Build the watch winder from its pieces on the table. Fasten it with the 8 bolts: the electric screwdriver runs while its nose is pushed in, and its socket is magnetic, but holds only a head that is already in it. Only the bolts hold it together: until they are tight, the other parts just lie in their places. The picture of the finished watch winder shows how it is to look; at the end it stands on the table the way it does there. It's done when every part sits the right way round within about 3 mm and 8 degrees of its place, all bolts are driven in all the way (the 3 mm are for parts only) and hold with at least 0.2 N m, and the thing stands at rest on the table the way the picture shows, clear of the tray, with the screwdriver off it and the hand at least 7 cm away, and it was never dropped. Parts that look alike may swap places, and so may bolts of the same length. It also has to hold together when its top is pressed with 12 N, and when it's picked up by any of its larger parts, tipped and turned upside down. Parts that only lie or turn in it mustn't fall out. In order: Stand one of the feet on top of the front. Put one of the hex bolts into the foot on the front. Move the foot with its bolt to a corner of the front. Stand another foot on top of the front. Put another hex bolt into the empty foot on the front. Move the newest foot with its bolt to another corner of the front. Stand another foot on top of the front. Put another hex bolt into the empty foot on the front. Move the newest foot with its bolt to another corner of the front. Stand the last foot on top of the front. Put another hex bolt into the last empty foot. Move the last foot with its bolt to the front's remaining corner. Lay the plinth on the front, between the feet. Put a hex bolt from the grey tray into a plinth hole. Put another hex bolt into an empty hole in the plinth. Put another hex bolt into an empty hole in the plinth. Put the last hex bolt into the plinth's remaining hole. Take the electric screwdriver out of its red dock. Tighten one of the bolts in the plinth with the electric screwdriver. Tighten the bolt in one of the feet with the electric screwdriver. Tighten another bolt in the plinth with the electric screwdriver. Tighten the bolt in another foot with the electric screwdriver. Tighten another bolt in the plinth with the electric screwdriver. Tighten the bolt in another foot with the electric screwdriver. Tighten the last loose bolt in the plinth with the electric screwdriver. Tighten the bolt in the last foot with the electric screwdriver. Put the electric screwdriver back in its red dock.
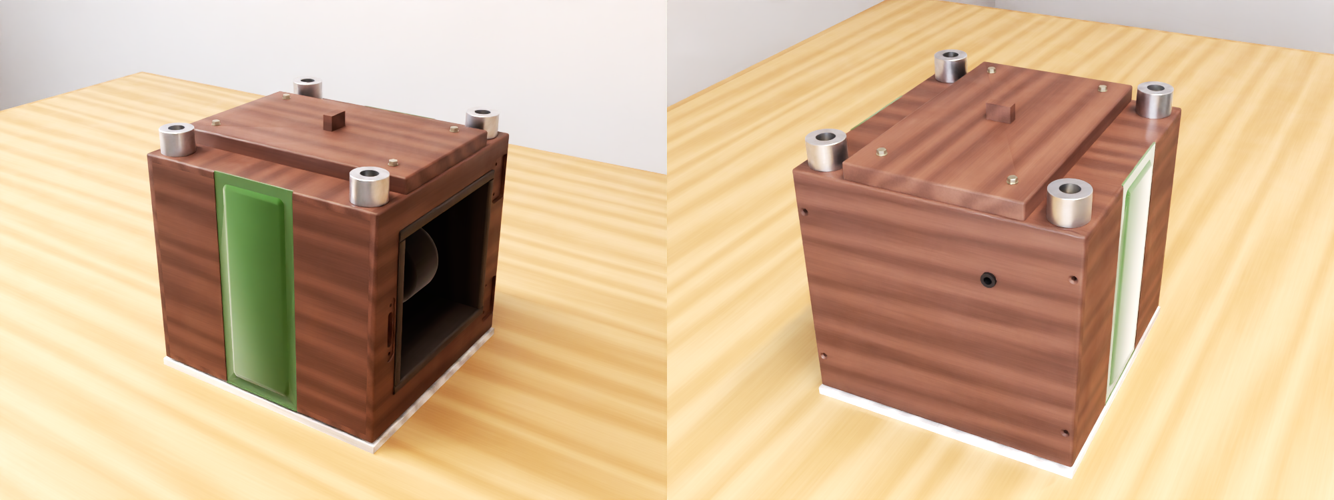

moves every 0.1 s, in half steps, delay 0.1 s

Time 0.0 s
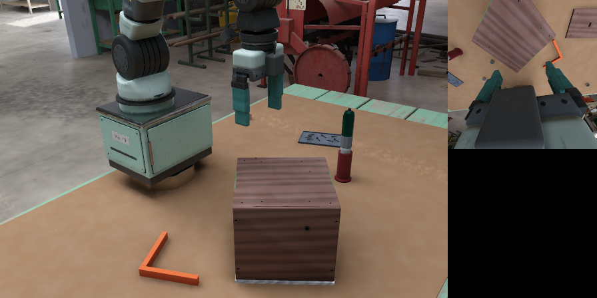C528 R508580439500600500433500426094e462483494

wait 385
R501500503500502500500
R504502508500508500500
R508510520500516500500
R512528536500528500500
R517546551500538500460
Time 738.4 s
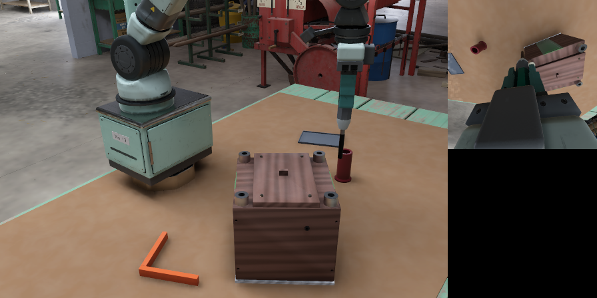C528 R557584460501600499476499403029e487495491

R535532590501472498500
R534534592501472498500
R530534590500472500500
R531536588500474500500
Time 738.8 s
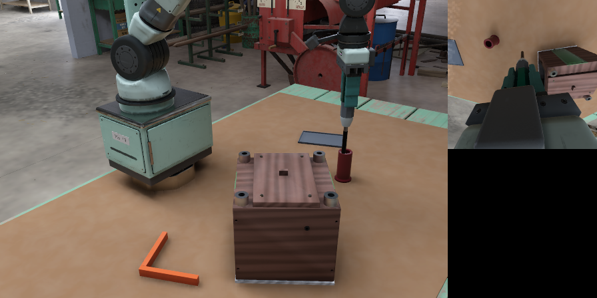C528 R564591479502600499497500400029e492497497

R535540590501472498500
R536540592501472498500
R535540590500474500500
R529544581500476500500
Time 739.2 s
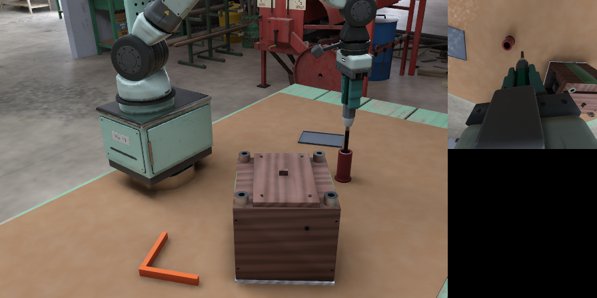C528 R572600499502600500517500401029e498501502

R524552567501480498500
R513562541501486498500
R504566517
R499564502
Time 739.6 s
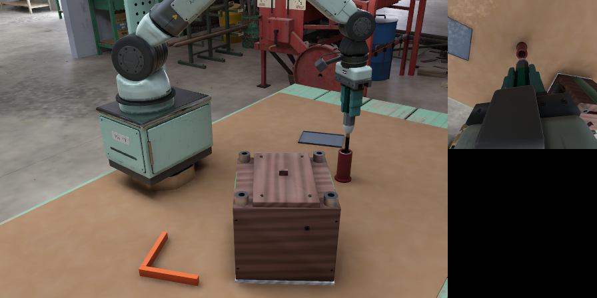C528 R576612510503600500529499404029e506507507

R499556497
R499542497
R498532499
R498522499
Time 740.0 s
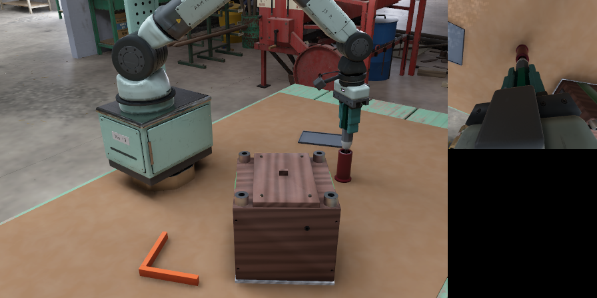C528 R576623510503600500529500404029e510513506

R500514500
hold
hold
hold
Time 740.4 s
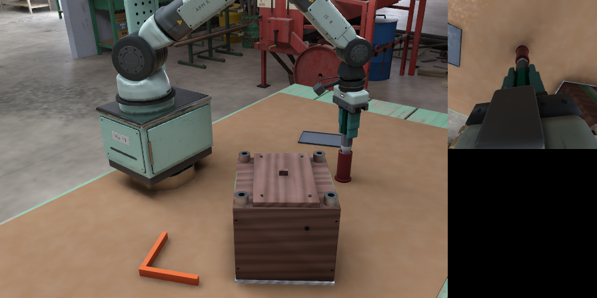C528 R576626510503600500529500404029e512515506

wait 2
R500500500
R500504500
R500506500
R500506500
R500506500
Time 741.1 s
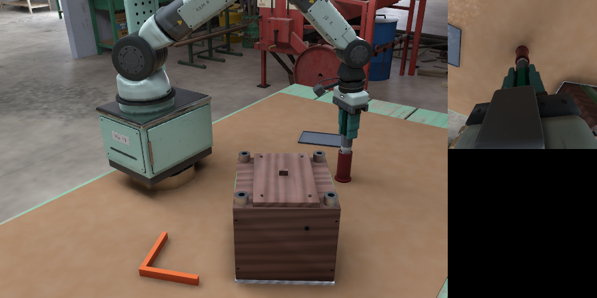C528 R576627510503600500529500404029e512515506

R500508500500500500500
R500496500
hold
hold
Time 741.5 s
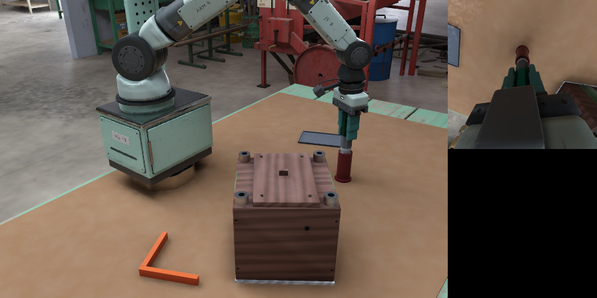C528 R575628510502600500529500404029e512516506

R500500500
hold
hold
R500500500500500500521
hold
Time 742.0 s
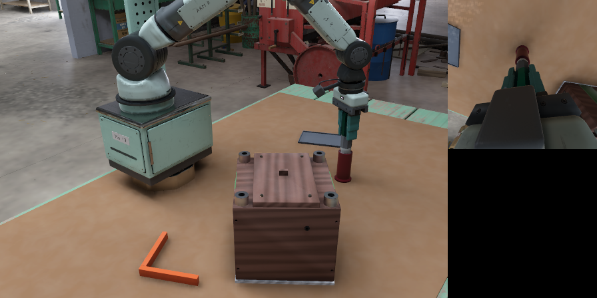C528 R575628510503600500529500404029e512516506

hold
hold
R500500500
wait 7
R500496500
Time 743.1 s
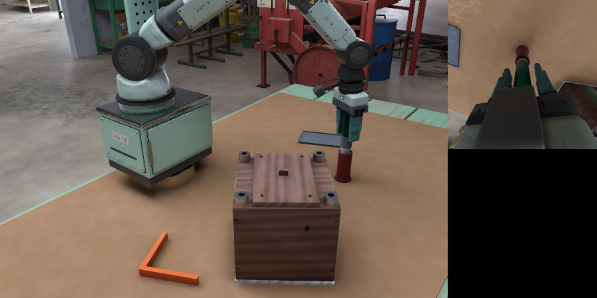C528 R575628510503600500529500404050e512516506

R499488502
R499472502
R500452500
R503436499
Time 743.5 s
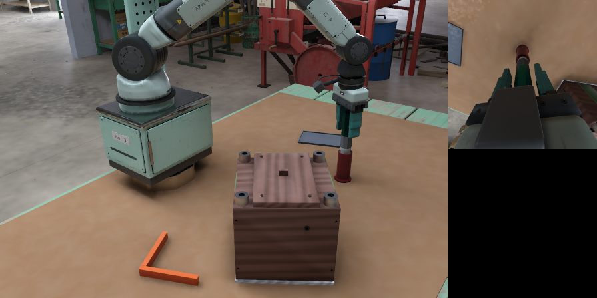C528 R575623511503600500529500404050e511514507

R504422500
R503416499
R502422501
R501432503
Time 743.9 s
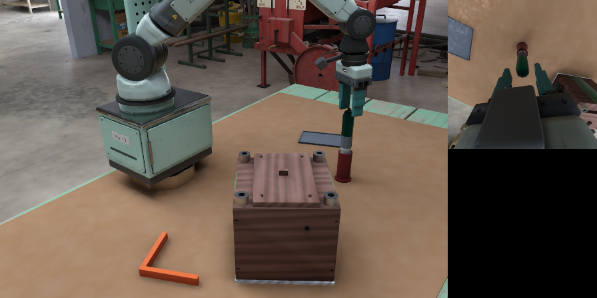C528 R576607510503600500529499404050e506507507

R501446503
R500458500
R498474499
R498486499
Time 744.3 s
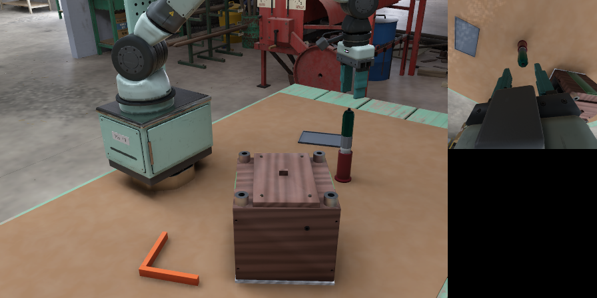C528 R576597511503600500529500404050e501502508

hold
hold
R500500500
hold
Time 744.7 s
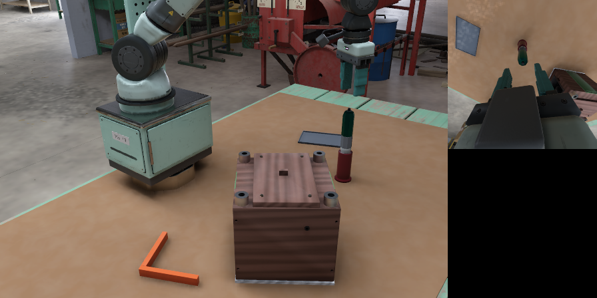C528 R576595511503600500529500404050e501501508

hold
hold
hold
hold
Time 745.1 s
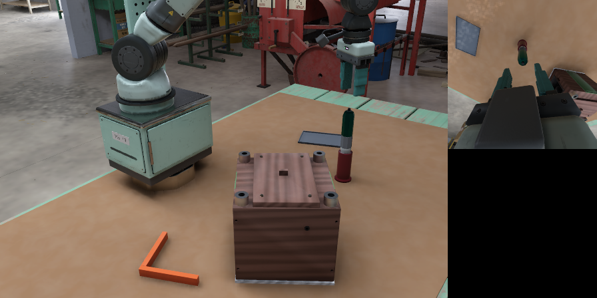C528 R576595511503600500529500404050e501501508

hold
hold
hold
hold
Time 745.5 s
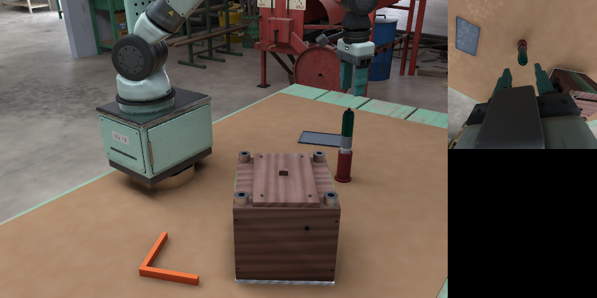C528 R576595511503600500529500404050e501501508

done
